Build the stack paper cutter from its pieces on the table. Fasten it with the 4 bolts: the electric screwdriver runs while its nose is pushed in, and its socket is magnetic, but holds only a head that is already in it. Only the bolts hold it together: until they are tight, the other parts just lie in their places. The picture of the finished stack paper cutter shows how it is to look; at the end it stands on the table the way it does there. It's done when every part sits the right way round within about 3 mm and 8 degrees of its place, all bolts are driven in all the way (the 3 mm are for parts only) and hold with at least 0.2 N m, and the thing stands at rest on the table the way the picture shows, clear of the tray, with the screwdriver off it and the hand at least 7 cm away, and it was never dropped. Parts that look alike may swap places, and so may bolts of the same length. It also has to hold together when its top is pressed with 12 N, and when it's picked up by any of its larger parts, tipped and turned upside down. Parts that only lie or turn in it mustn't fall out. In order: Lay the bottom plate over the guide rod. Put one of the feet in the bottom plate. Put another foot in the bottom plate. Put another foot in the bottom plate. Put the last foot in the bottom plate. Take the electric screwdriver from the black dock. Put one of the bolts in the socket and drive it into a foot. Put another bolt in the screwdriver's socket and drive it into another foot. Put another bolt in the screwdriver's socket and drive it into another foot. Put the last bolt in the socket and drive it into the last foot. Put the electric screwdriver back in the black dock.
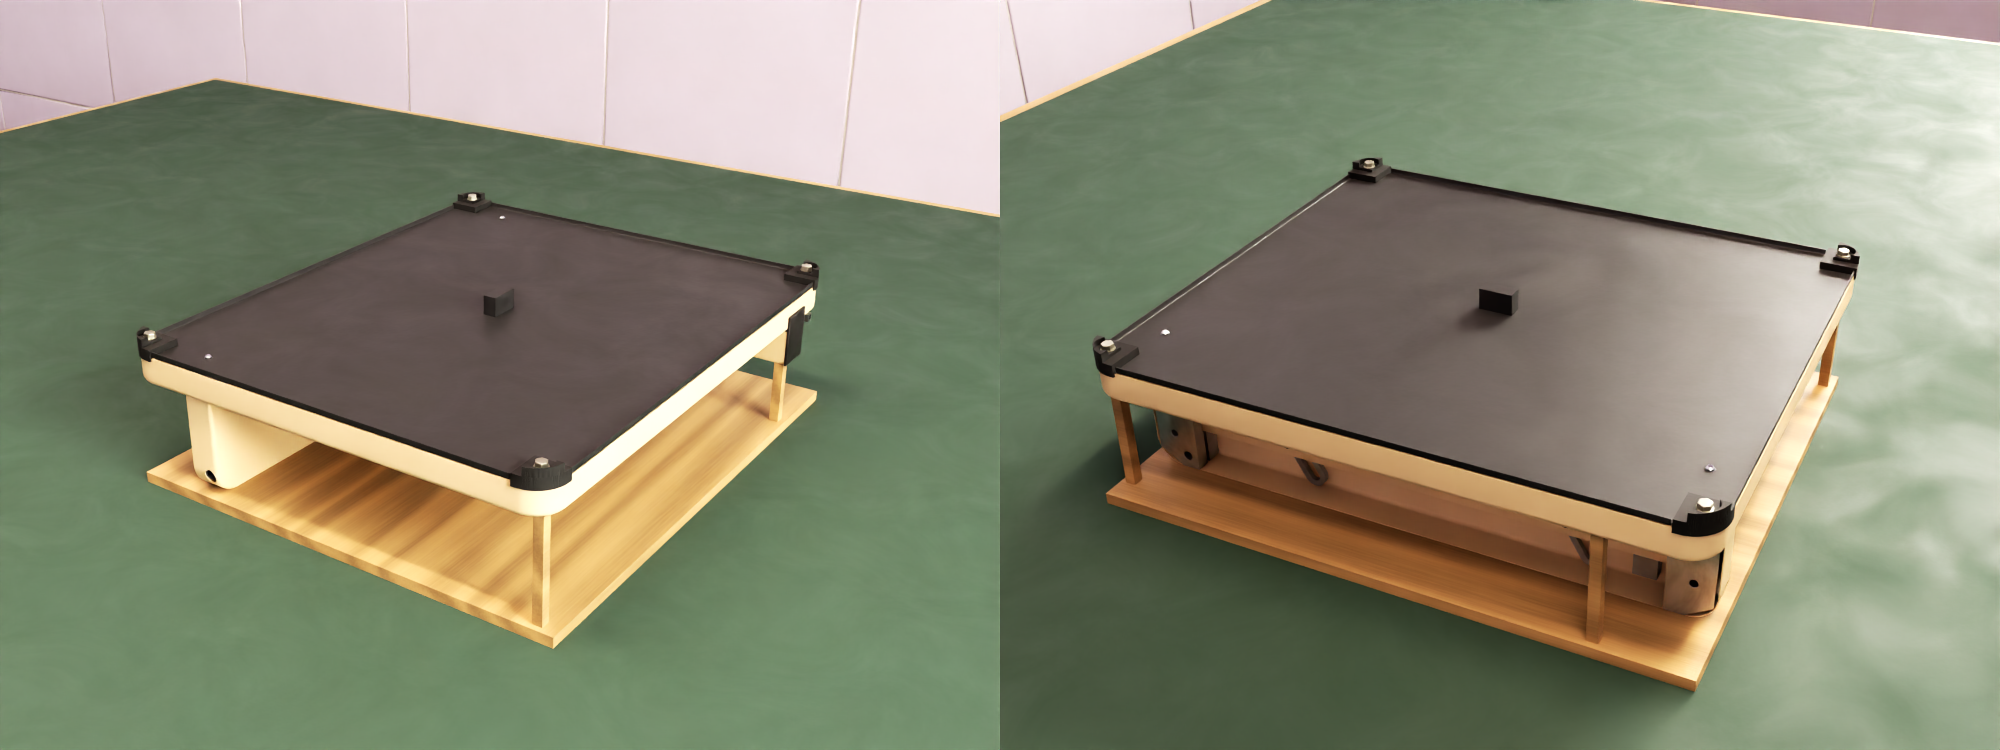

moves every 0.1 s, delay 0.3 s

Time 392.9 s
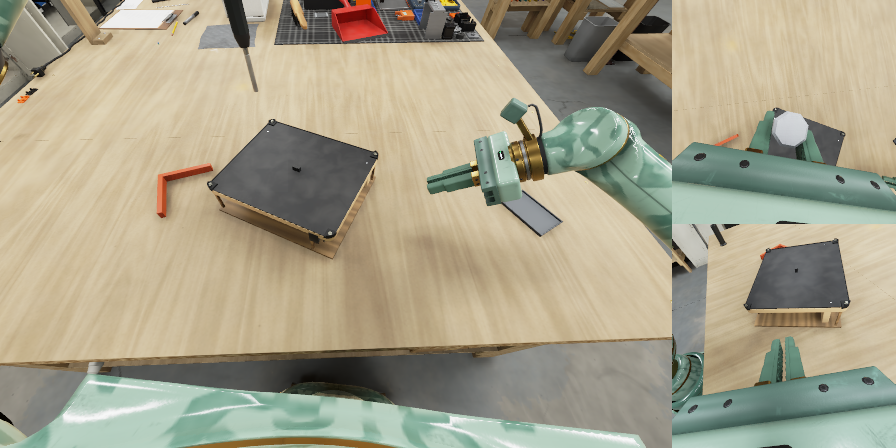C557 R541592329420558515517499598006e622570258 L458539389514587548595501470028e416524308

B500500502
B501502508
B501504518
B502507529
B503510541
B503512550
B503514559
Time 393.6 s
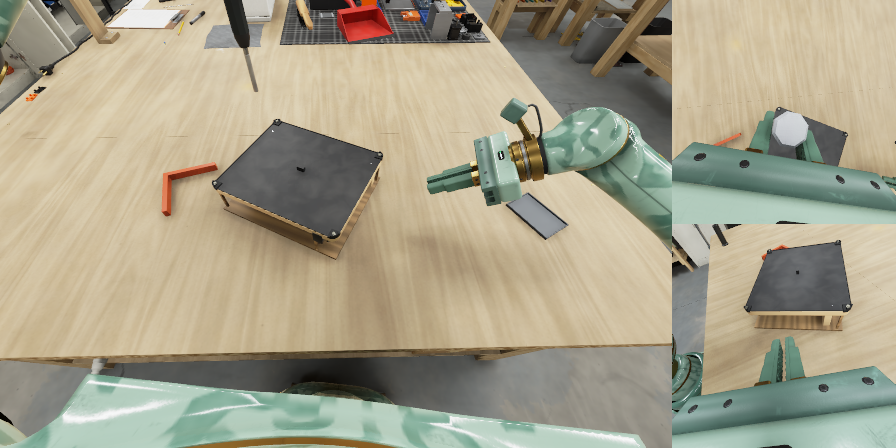C557 R541592329420558515517499598006e620570259 L458539389514587548595501470028e414524307

B504516566
B505518573
B505519577
L500498498 B505520582
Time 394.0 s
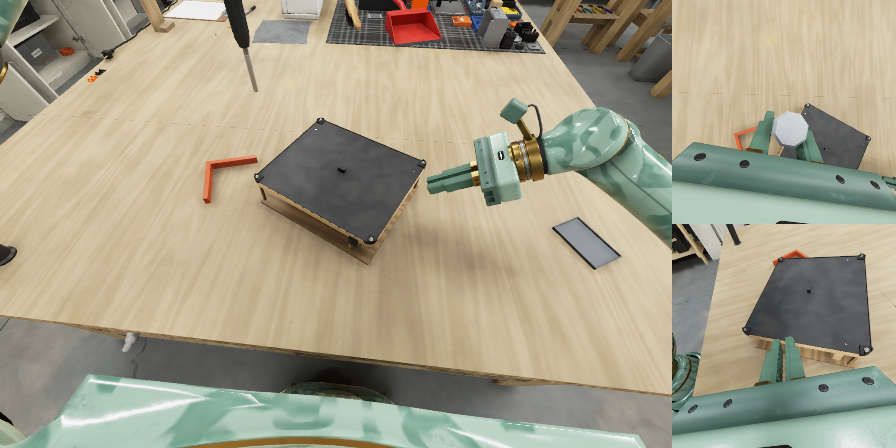C557 R541592329420558515517499598006e619570261 L458539389514587548595501470028e412524306

B504520583
B504520582
B505520581
L500498499 B505519577
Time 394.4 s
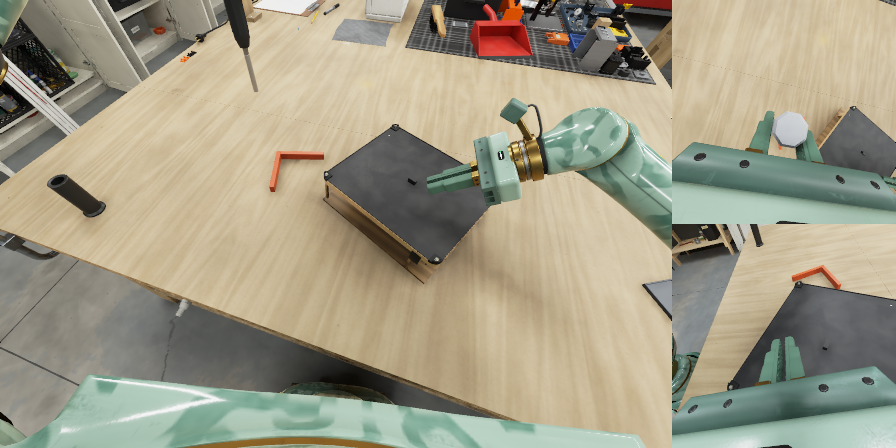C557 R541592329420558515517499599006e619570261 L458539389514587548595501470028e412524305

B504518573
B504516565
B504514558
B503511549
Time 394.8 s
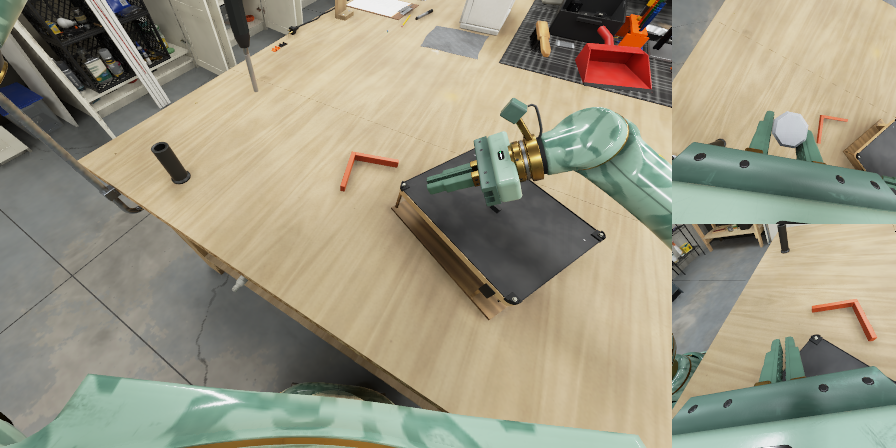C557 R541592329420558515517499599006e620570261 L458539389514587548595501470028e413524305

B502509539
B502507528
B502504517
hold
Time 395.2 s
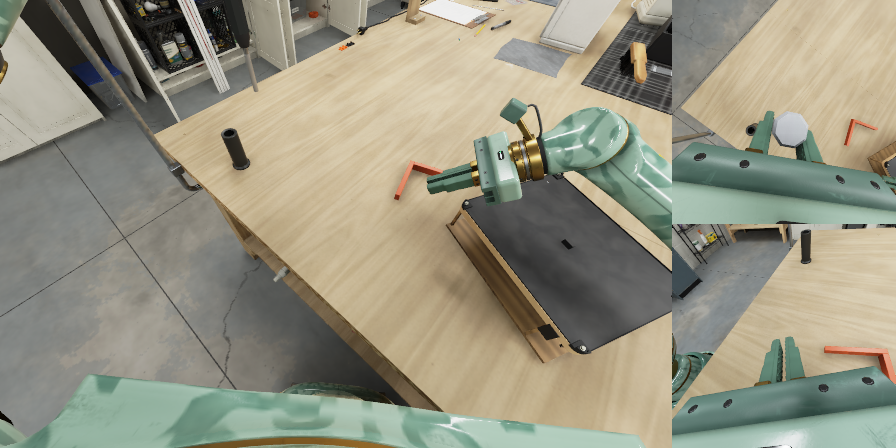C557 R542592329420558515517499599006e621570259 L458539389514587548595501470028e415524307

hold
R501499499
hold
hold
